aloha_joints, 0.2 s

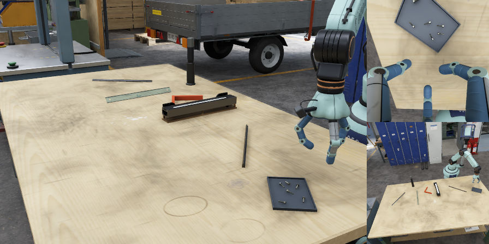R joints -26 28 88 -5 55 147, 469 237 92, -1 2 -100, -49 -87 -1, 60, tips 0 -46 147, 28 16 135, -30 17 137. Torso joints 155. Base. Camera 1174 863 489, -43 -84 -34, -89 46 -1
[-0.454, 0.481, 1.534, -0.087, 0.963, 2.572, 0.42, 0.000, -0.046, 0.147, 0.028, 0.016, 0.135, -0.030, 0.017, 0.137, 0.155, 0.000, 0.000, 0.000]

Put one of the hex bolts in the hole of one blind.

[-0.435, 0.553, 1.431, -0.094, 0.983, 2.562, 0.29, 0.000, -0.034, 0.135, 0.020, 0.011, 0.133, -0.021, 0.012, 0.133, 0.155, 0.000, 0.000, 0.000]
